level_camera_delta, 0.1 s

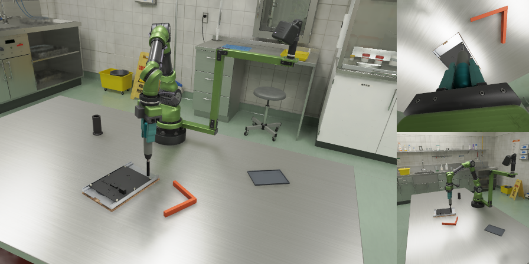R -142 495 941, -5 100 -2, 55 1 -83, 31. Camera 703, 3 44 90, 100 -7 0

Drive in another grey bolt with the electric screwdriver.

R501501501500490500469
